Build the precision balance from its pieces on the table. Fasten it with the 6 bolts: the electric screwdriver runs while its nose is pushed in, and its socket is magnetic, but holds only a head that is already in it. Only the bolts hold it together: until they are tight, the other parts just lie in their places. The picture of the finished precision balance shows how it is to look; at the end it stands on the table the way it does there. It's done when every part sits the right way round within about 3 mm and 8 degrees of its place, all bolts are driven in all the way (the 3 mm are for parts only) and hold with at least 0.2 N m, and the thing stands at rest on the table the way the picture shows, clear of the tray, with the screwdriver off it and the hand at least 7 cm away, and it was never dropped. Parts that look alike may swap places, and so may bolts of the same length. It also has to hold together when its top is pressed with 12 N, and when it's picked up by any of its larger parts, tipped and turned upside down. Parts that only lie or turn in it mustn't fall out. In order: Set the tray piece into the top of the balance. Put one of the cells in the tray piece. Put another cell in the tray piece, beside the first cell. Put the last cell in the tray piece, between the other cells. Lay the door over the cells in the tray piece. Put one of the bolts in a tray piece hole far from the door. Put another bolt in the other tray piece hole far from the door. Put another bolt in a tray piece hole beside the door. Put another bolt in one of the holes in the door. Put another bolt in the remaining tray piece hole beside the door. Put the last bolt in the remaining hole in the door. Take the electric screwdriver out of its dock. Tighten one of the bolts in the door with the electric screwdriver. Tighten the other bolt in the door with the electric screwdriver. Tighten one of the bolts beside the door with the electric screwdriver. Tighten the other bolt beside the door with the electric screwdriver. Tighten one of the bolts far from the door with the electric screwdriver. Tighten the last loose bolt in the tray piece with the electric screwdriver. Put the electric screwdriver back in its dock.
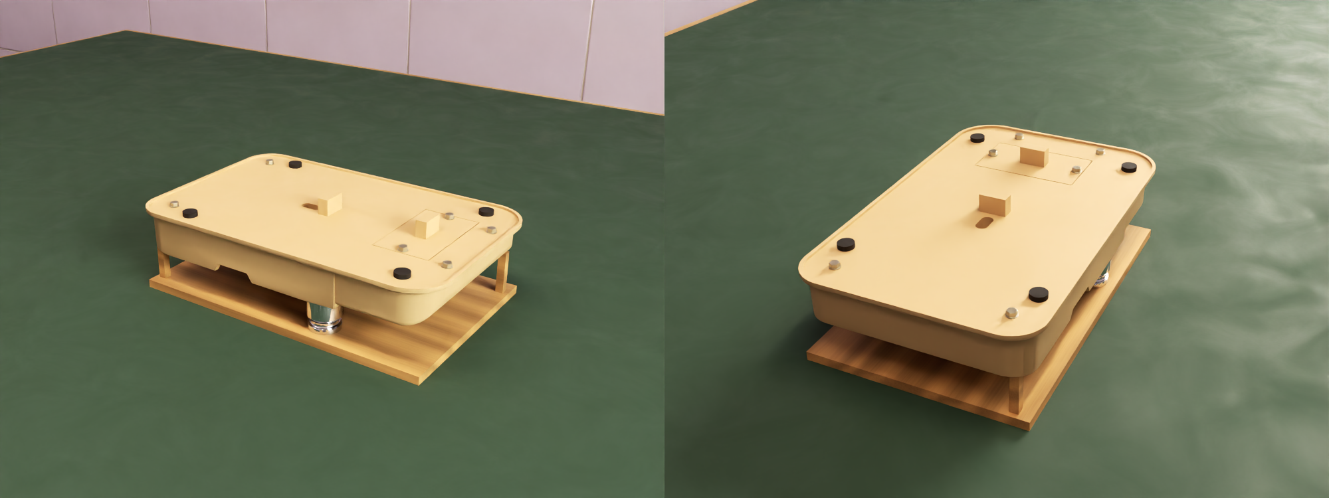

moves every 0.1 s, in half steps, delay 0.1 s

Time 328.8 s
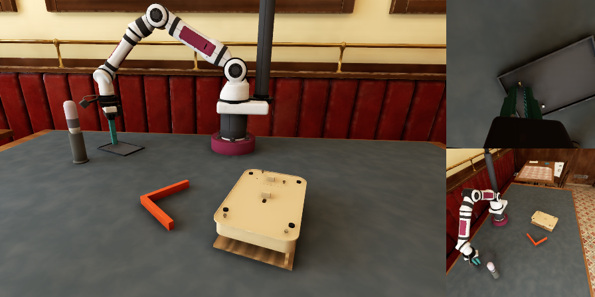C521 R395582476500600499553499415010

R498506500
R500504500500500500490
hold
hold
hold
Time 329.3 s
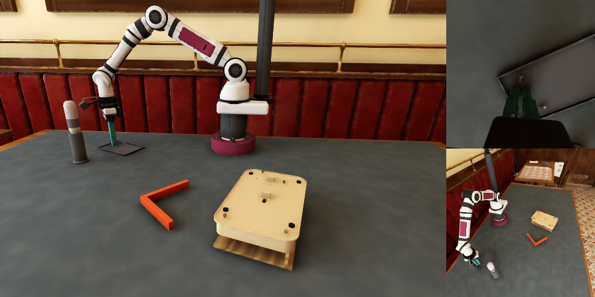C521 R394582476500600499553499415000

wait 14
R500504498500500500514
R500504498500500500510
hold
hold
R502502500
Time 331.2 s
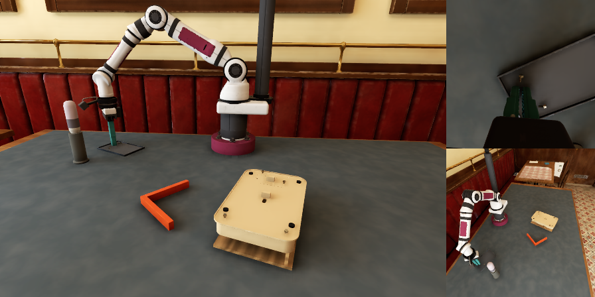C521 R394582476500600500553500415010

R502492500
R502478500
R504464501500494500500
R508454500500488500500
R521444496500474500500
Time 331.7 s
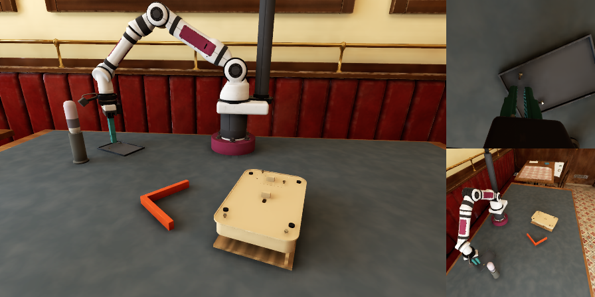C521 R395576476500600500556500417010

R534436492500458500500
R545440490500450498500
R549452489500448498503
R539468489498458498500
R526480493499472496500
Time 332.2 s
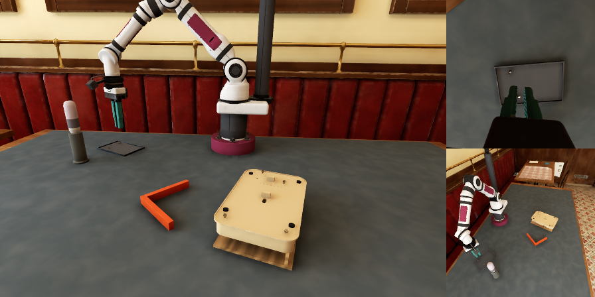C521 R405562473499600499584501445013

R513490496501486496500
hold
hold
hold
hold
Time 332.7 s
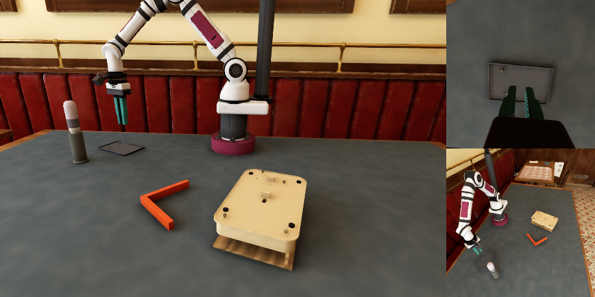C521 R407560473501600499588499453013

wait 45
R500500500500498502500
R496502499500490502500
R493504497498480502500
R485504493498464502500
R479506492497448504500
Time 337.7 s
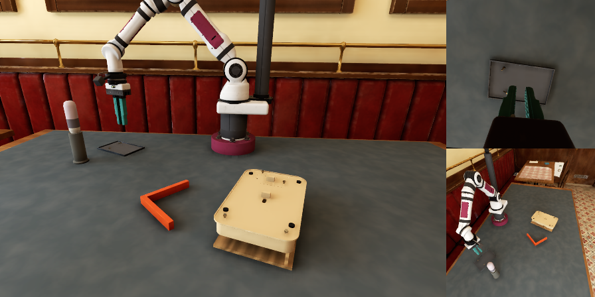C521 R406560472499600498593500463013

R477510491497438506500
R474512489497436507500
R474514489497434507500
R474518489498434508500
R475522491498434508500
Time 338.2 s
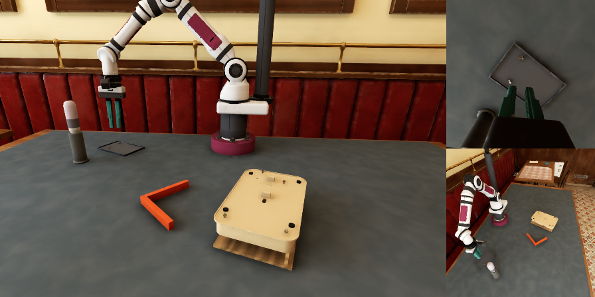C521 R399563469496600495598505521013

R475526491498434510500
R477534491500438510500
R479536492500450508500
R487534493501468506500
R493526497501484504500
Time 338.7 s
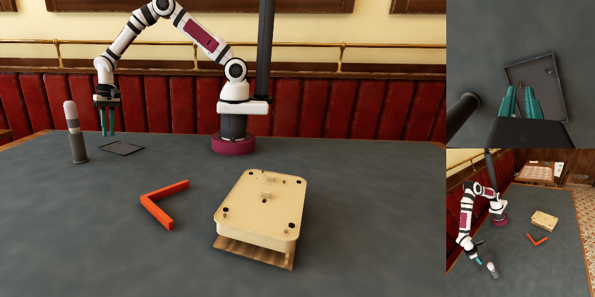C521 R393572467493599491572511568013

hold
hold
hold
R500500500
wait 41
R503502496
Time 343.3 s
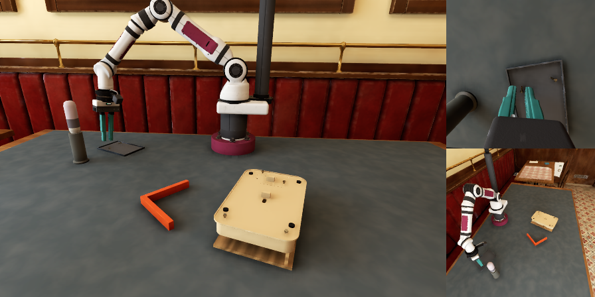C521 R393574467492599491569512571013

R507510493500498500500
R510518490500496500500
R515526487500496500500
R514530489
R507524493500498500500
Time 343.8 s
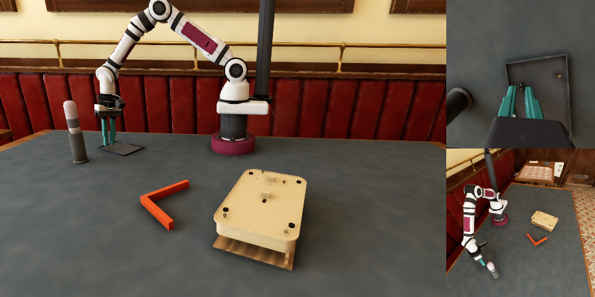C521 R396580464492599491568512573013

R503516496
hold
hold
R500502500498500500487
hold
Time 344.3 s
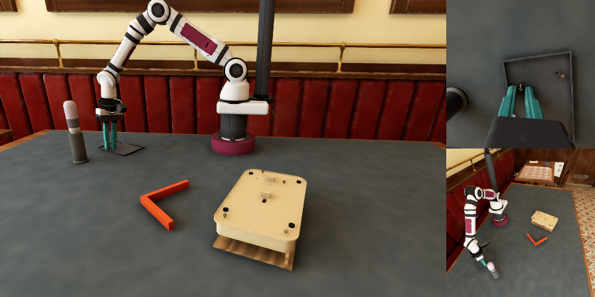C521 R396581463492599491567512573010

hold
hold
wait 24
R502496500
R502484498
R506470491500500498500
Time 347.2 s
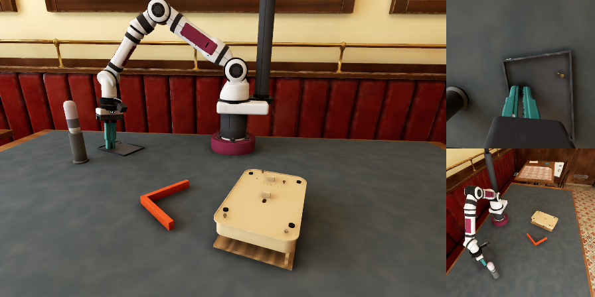C521 R396580463492599490567513573006

R519458475497498493500
R537458458494494489500
R555468439489490484500
R569476428486490479500
R578480422486490477500
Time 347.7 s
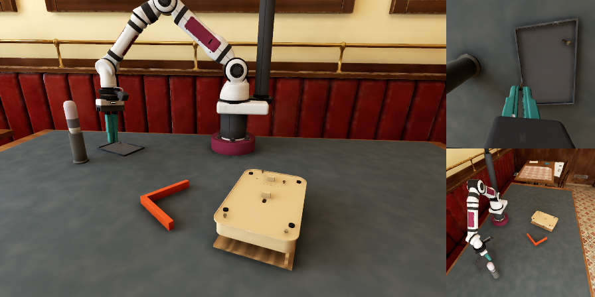C521 R407571451503599484564510576006

R583482420484488477500
R585482421485488475500
R585478421485488475500
R585476421485488475500
R586476423485490475500
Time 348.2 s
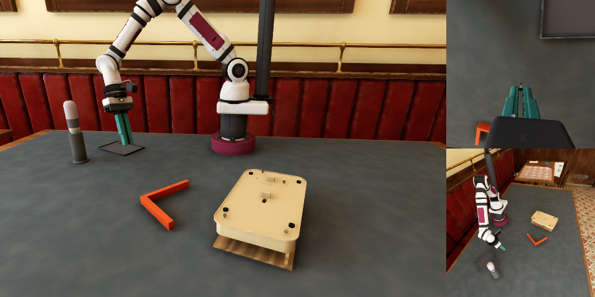C521 R429565429525593474558507581006

R591478428485490475500
R597480433485490475500
R598478438485490475500
R597476441483492474500
R599478442483492472500
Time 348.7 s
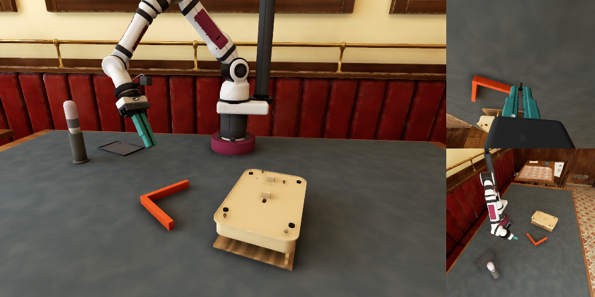C521 R455559412546582466552506585006

R601480442485492473500
R604482445485494473500
R608486450485494473500
R607486454485496473500
R606486458485496473500
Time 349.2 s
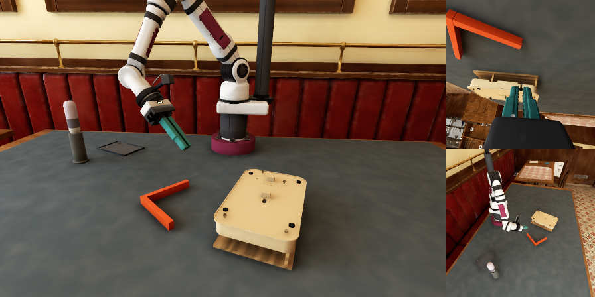C521 R483555397566564460548506588006

R605488461485498473500
R605488463487500473500
R605490465487502475500
R606492468487502475500
R609494472487506475500
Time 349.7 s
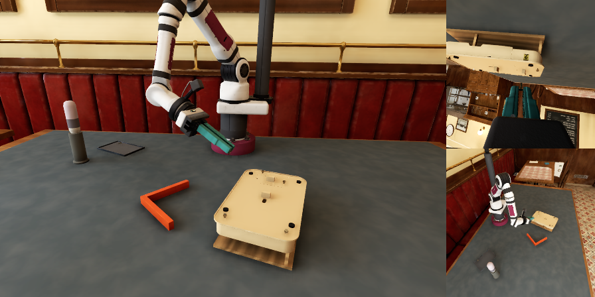C521 R511552387578542454549505587006

R611494475489510475500
R610494479490512478500
R598506487491512482500
R576530495492514488500
R549544499495512493500
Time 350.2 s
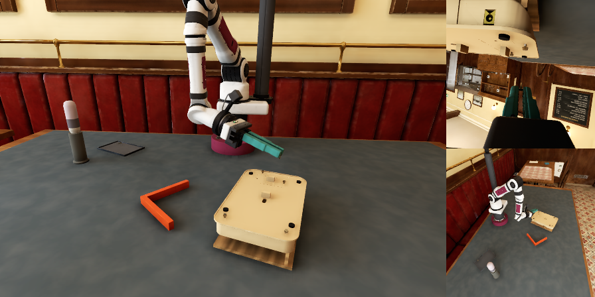C521 R538554382578524443558503581006

R522542502
R506530501
R500514500
R500504500
hold
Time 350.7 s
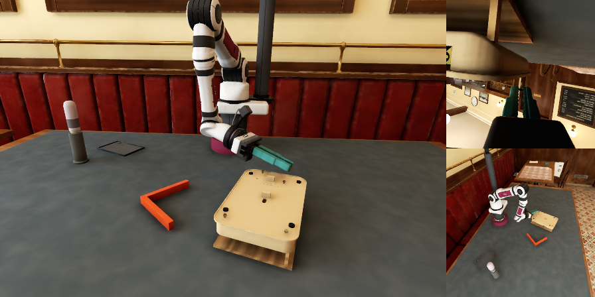C521 R541561382577523441560503580006

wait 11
R500502500502500500500
R498506498505500497500
R497510495507500495500
R497514495509500494500
R498514498509500496500
R500510498505500497500
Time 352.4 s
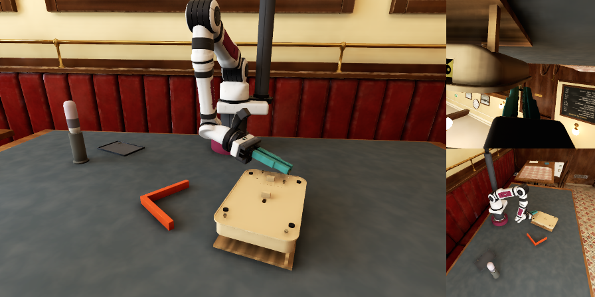C521 R541563382578523442560496580006

hold
R500502498
R500502500
R499502504
R497502506
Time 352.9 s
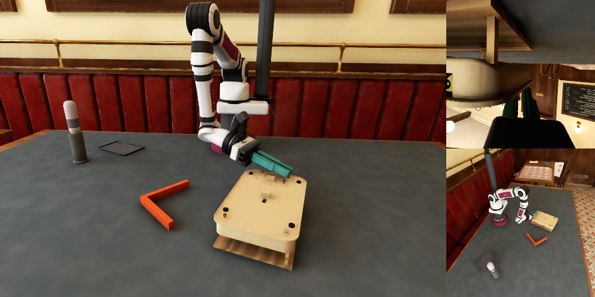C521 R541564381578523442560495580006

R495502503
R498500500
R500498498
R505498497
hold
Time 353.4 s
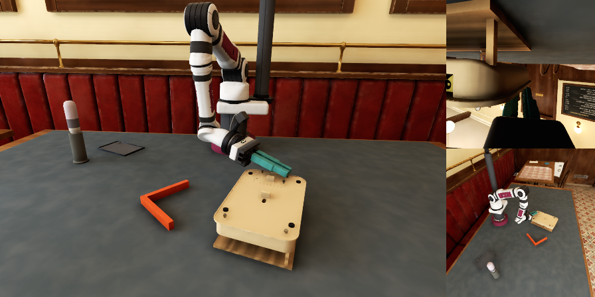C521 R540564382578523442560495580006

R502500502
R497500504
R496500501
R499500496
R503500494
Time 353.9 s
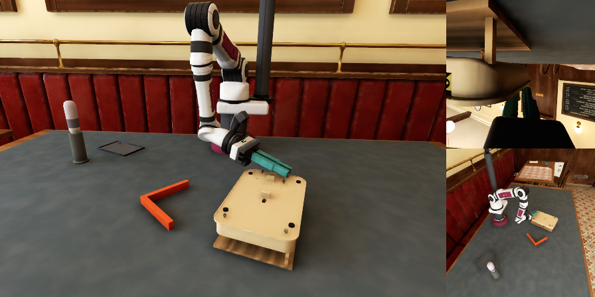C521 R540564382578523442560495580006

R504502499
hold
R499504504
R497506504
hold
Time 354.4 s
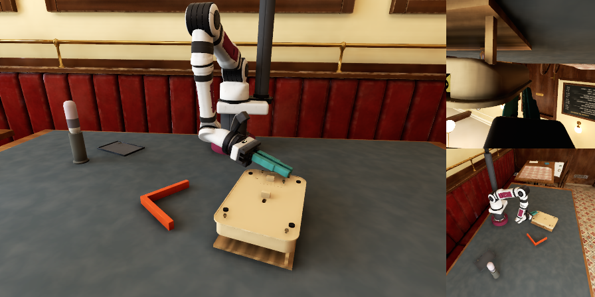C521 R541564381578522442560495580006

R500508500
hold
R500510500
hold
hold
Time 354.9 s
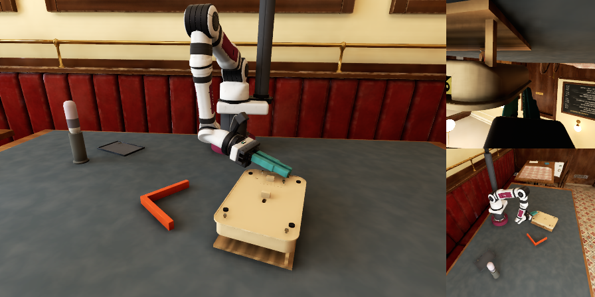C521 R541565382579522442560495580006

hold
hold
hold
hold
hold
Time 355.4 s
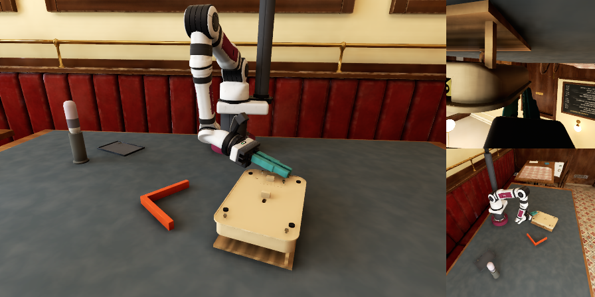C521 R541565382579522442560495580006

R500506500
R500496500
R502486502
R502480502
R502482500
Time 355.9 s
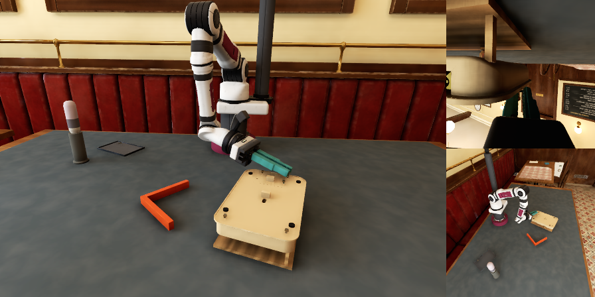C521 R541563382578523442560495580006

R502490500
hold
hold
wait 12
R498508500502500498500
R498516498507500495500
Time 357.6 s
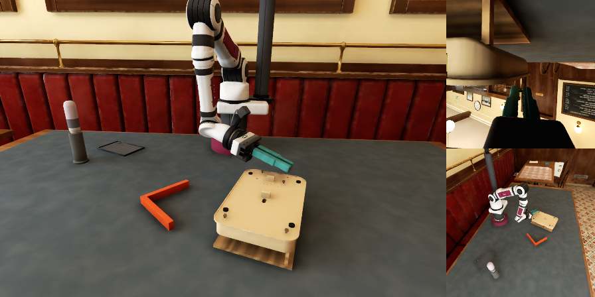C521 R541561382578523442560494580006

R498518498507500493500
R500516498507500495500
R500510500
R500506500
hold
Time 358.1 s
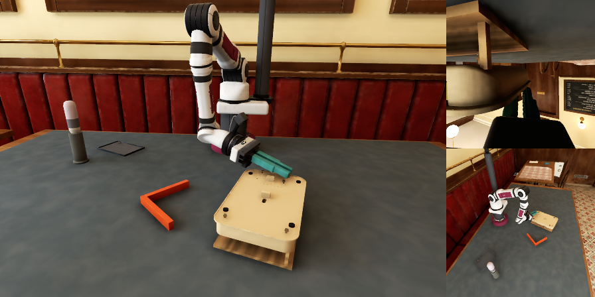C521 R541565382579522444560488579006

R502504500
R500504502
R495504503
R496506501
R501504496
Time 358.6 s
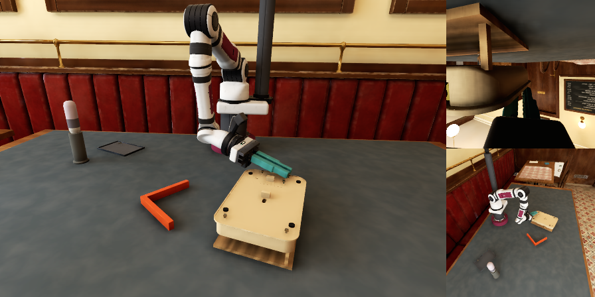C521 R540565382579523444560488579006

R503500494
R505500495
R502498500
R497498504
hold
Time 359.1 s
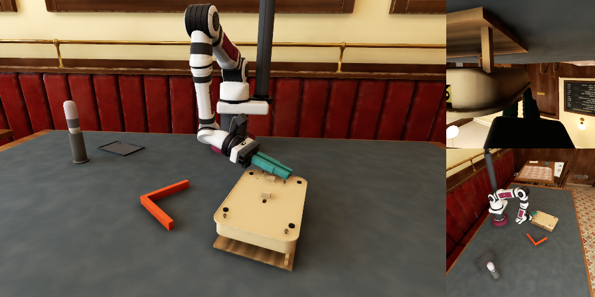C521 R541565382579523443560488579006

R498500500
R501500496
R503500496
R502500500
R500500502
